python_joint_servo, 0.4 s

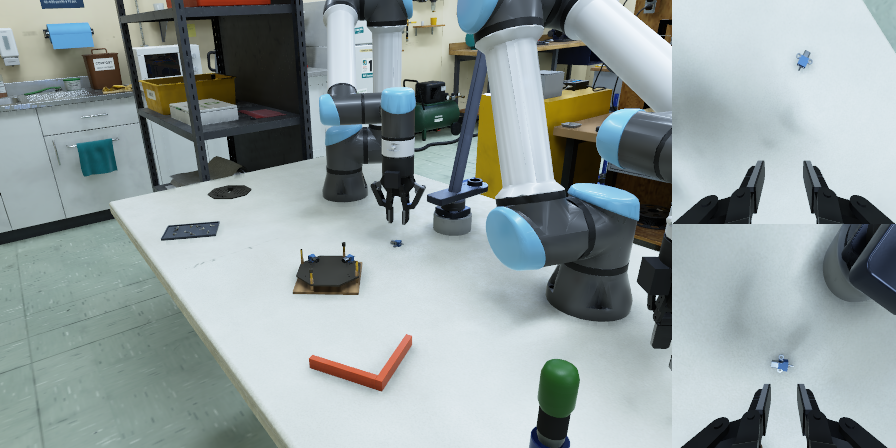R joints 55 2 129 131 90 22, 185 -6 849, 1 0 -100, -54 84 0, 28. L joints -72 -21 140 118 90 69, 276 649 887, 0 -2 -100, 62 78 -1, 41. Camera 917 860 1295, -50 -78 -38, -83 55 -5
right.servo_j([0.960, 0.038, 2.253, 2.289, 1.566, 0.384])
right.gripper.move(0.028)
left.servo_j([-1.260, -0.371, 2.450, 2.066, 1.567, 1.211])
left.gripper.move(0.041)

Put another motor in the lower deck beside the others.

right.servo_j([0.949, 0.039, 2.277, 2.313, 1.569, 0.869])
left.servo_j([-1.481, -0.269, 2.425, 2.157, 1.570, 1.073])
